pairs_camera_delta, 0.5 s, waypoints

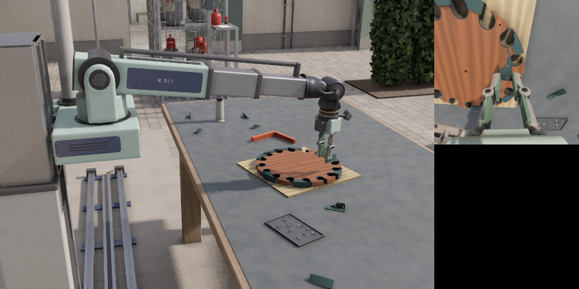R 367 31 1632, 0 93 37, 59 30 -75, 20. Base. Camera 728, -1 -93 -37

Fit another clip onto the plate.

position x=+4 y=+67 z=-30 rotation rx=-0.3 ry=-0.1 rz=-0.1 grip=-3 | base forward=+0 left=+0 turn_left=+0.0
